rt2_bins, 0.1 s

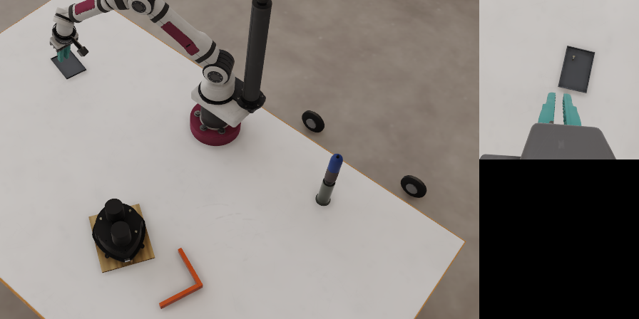R 192 -496 130, -5 -32 -95, -100 10 2, 11. Camera 989 764 1655, -47 -31 -83, -63 78 6

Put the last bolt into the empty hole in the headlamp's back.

0 121 113 119 128 128 121 220
